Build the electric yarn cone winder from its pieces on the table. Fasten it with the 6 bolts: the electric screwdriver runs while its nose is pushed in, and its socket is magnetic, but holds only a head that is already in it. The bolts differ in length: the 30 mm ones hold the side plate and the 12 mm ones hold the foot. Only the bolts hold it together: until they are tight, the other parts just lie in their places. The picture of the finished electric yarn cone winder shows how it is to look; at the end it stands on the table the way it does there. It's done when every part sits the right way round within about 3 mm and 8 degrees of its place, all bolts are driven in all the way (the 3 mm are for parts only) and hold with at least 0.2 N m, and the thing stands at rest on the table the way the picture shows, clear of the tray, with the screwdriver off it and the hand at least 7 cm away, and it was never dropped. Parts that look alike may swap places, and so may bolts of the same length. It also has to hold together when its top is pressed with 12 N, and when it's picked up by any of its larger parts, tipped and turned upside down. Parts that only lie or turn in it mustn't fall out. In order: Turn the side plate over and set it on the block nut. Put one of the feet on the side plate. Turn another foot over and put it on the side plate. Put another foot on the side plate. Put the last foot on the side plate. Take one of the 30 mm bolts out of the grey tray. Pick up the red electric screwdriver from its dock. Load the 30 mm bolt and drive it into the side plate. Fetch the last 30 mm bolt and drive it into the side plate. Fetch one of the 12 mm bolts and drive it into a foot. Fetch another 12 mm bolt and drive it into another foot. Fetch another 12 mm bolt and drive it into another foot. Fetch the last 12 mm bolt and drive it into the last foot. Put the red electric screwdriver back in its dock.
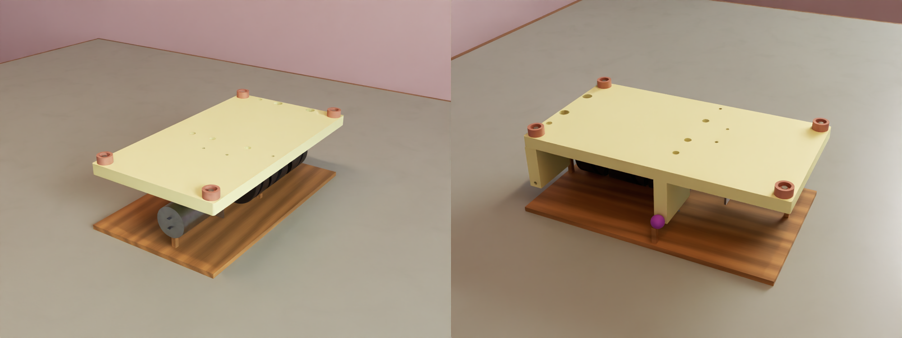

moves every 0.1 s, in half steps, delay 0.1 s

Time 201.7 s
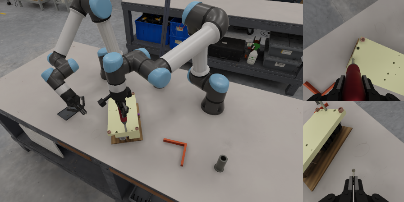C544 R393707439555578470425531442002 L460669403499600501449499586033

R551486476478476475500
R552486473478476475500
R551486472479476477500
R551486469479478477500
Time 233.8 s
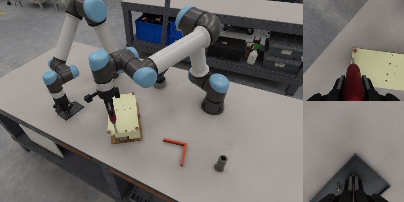C544 R356725456500600500401500488002 L447666401499600500473499596033

L498502501
L500502500
L500502500
hold
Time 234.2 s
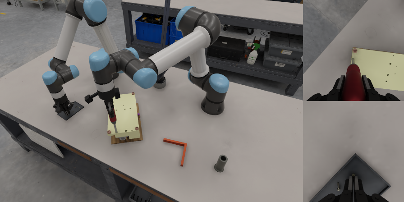C544 R356725456500600500401500488002 L447667401499600500473499596033

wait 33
R500502500
R504488495
R511468490497498499500
R524458481491492491500 L500500500
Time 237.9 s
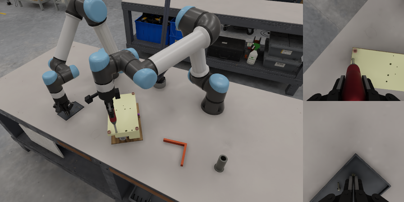C544 R357725456500600500401500488002 L447667401499600500473499596033

R538460474485484483500 L499502498
R546466467480480479500 L499504498
R549468464477480478500 L500506500
R552472462476478476500
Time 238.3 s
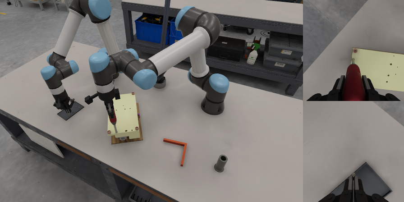C544 R364716451510599490403508478002 L447668401499600501473499596033

R552476462478478475500 L500506500
R550480463478478475500 L500506500
R547482464476478476500
R546484467476478476500
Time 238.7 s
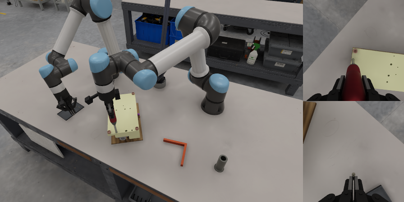C544 R375711443528593478410518460002 L447668401499600501473499596033

R545484470478480475500
R547484469478480475500
R547484469476478476500
R547484469477478478500 L503506501
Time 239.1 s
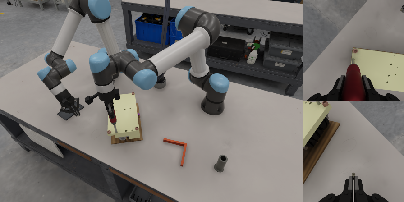C544 R384707437545584471420524446002 L447668401499600501473499596033

R548482466476478476500
R549484468478478475500 L500506500
R547484469479478477500
R544482468479480477500
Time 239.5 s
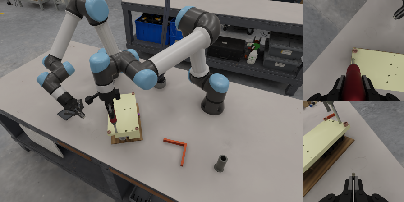C544 R395704430563570467434526429002 L447668401498600501473499596033

R542482467476480476500
R545482470476478476500
R548480471478478475500 L502508499
R549480468478478475500
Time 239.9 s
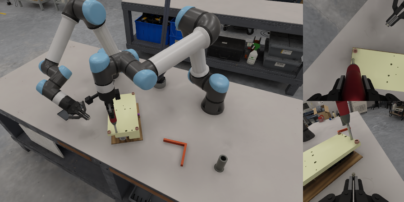C544 R406700422580552469452522415002 L447668401499600501473499596033

R550482465478478475500
R551480464477478478500
R551480464477478478500
R550482463480480479500 L502508499
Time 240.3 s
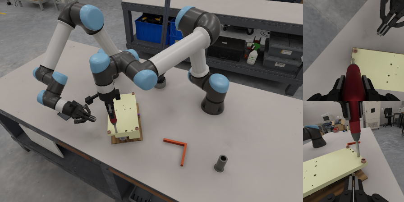C544 R416695416591533476470514406002 L447668401498600501473499596033

R549486464483482480500 L503510501
R539488471486484482500
R527492479491488487500 L501508502
R514496488495494494500 L500508500
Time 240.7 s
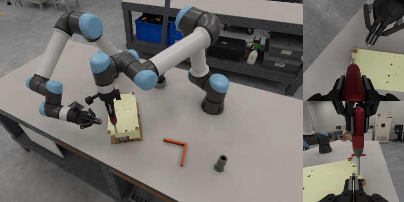C544 R426692408597518485484504401002 L447669401498600501473499596033

hold
R500500500 L500508500
hold
hold
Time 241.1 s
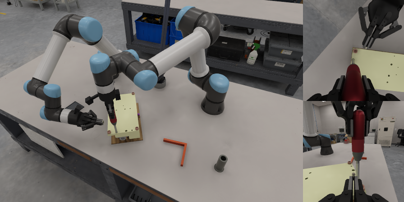C544 R428691407598515487487502401002 L447669401498600501473499596033

hold
R500500500
hold
hold
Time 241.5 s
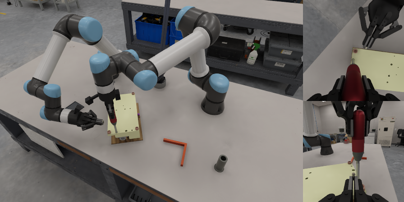C544 R428691407598515487487502401002 L447669401499600501473499596033

L500508500
hold
hold
L500508500
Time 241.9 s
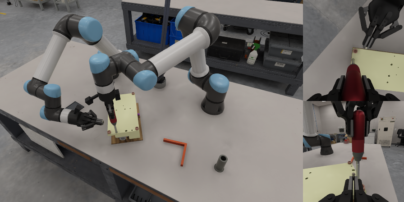C544 R428691407598515487487502401002 L447669401499600501473499596033

L500510500
hold
hold
hold
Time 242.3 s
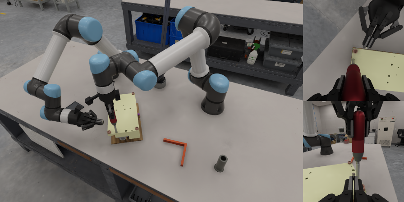C544 R428691407598515487487502401002 L447669401499600501473499596033

L499508503
hold
L501506502
hold
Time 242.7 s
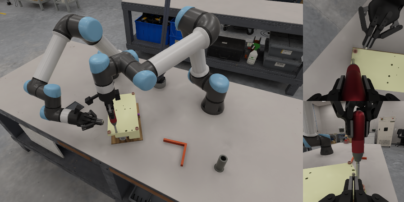C544 R428691407598515487487502401002 L447669401499600500473499596033

hold
L502508499
L502510499
hold
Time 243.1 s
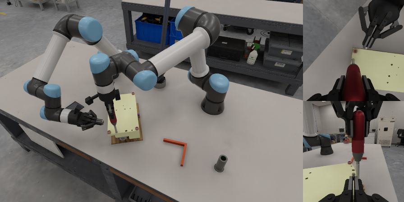C544 R428691407598515487487502401002 L447669401499600500473499596033

hold
hold
hold
hold
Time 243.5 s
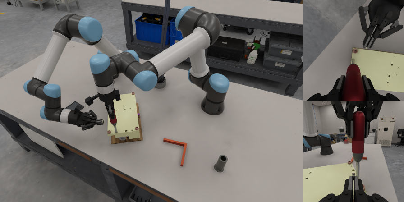C544 R428691407598515487487502401002 L447669401499600501473499596033

hold
hold
hold
L501508502
